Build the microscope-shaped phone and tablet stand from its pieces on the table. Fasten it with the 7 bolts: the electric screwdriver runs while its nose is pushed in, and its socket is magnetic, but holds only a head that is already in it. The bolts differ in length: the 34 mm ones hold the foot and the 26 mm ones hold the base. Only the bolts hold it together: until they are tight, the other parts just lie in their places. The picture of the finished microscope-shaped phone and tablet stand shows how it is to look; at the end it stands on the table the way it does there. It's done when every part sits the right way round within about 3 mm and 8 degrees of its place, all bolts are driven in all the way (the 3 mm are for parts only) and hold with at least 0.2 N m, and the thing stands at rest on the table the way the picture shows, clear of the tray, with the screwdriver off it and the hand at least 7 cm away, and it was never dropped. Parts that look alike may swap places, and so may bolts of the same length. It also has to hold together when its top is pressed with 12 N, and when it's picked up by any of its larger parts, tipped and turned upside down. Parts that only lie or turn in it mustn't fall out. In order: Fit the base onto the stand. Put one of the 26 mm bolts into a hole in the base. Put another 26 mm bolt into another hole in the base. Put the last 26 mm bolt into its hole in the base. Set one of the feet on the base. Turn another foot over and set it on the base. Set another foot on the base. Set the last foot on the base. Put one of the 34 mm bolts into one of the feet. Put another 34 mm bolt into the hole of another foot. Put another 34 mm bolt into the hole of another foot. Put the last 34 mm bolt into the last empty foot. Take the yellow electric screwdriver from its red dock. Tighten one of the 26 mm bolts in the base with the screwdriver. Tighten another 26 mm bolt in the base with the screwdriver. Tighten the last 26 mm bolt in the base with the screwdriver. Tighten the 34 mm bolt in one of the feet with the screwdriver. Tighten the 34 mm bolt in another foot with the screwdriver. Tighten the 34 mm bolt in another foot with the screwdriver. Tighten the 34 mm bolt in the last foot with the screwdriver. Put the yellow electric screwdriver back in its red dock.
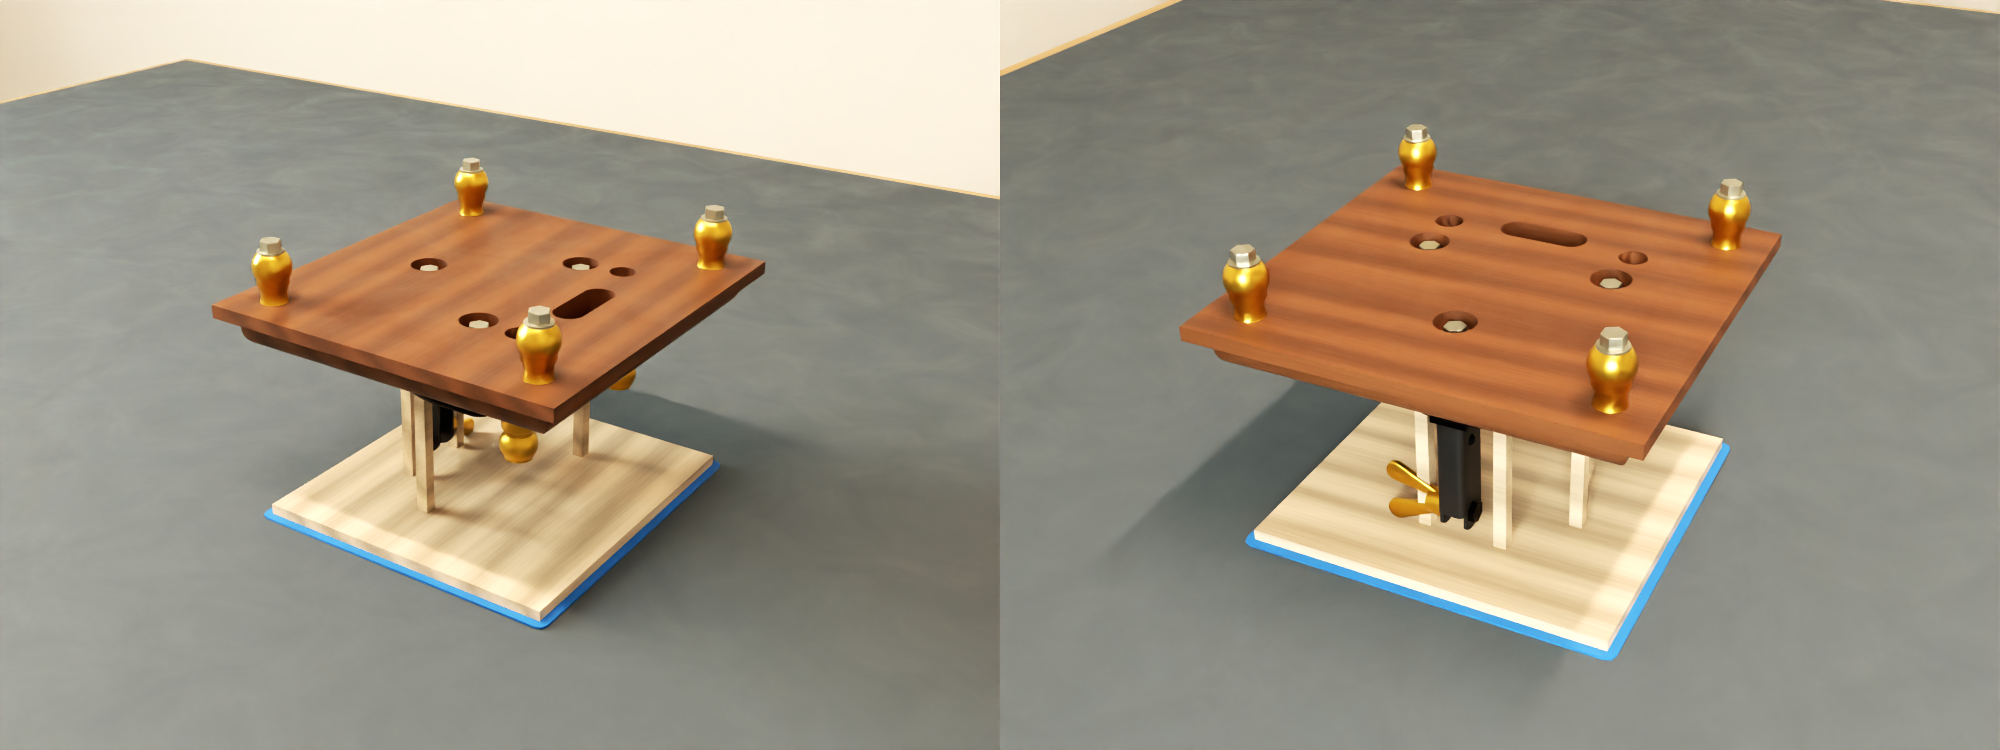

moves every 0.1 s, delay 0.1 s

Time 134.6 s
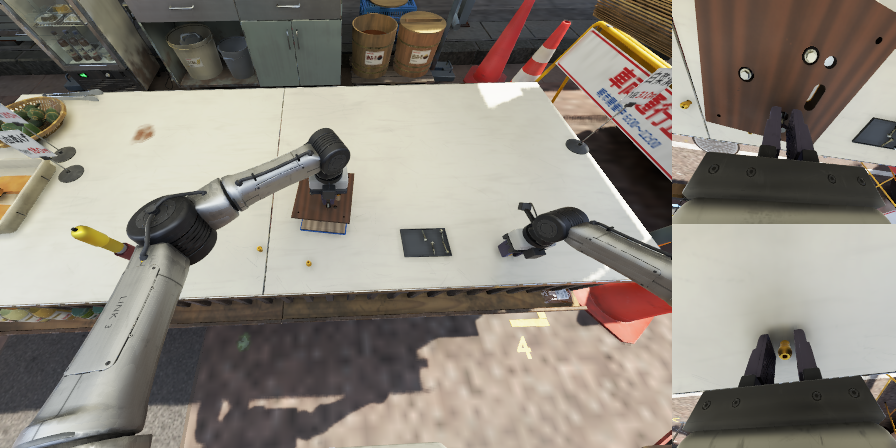C564 R634666309501600500600499503026e646580239 L493640340498600500600502503011e429590293 E498563

R500500500500500500494
hold
R500500500500500500494
hold
R500500500500500500494
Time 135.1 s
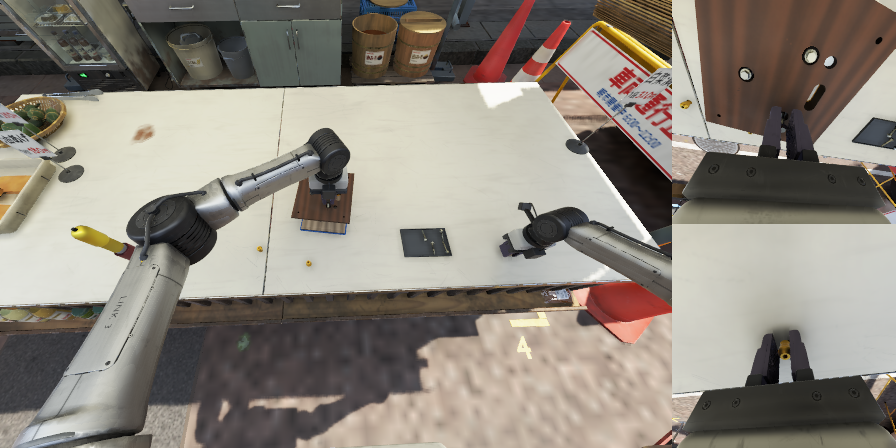C564 R634666309501600500600499503016e646580239 L493640340498600500600502503011e429590293 E498563

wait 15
L500501500
hold
L500502500
L500502500
L500502500
hold
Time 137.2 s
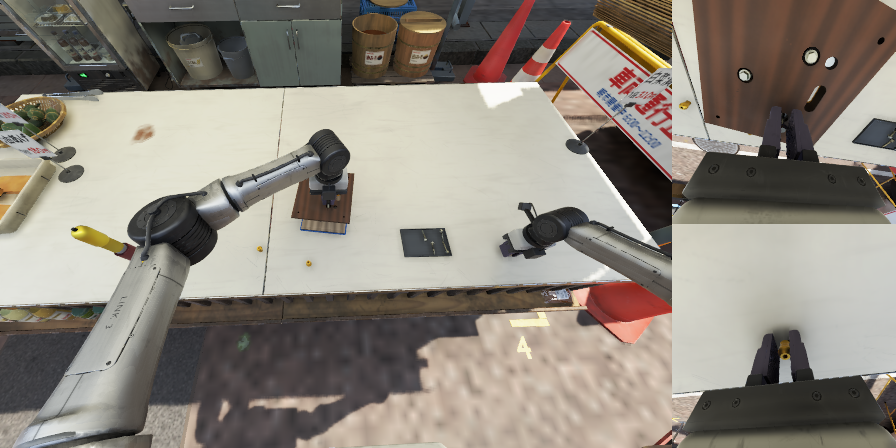C564 R634666309501600500600499503016e646580239 L493640340497600500600503503011e429591293 E498563

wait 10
L500502500
L500504500
L500507500
L500507500
L501506500
